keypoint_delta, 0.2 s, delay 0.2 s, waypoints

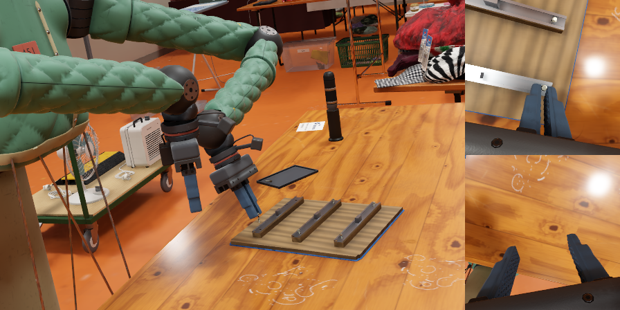R -140 434 1206, 0 100 0, 13 0 -99, 60. L -40 571 1447, 33 92 -23, -54 -2 -84, 6. Camera 635, -4 29 96, 99 15 0

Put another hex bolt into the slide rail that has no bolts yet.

R500500500499500500502500501 L500506503503501505496501495
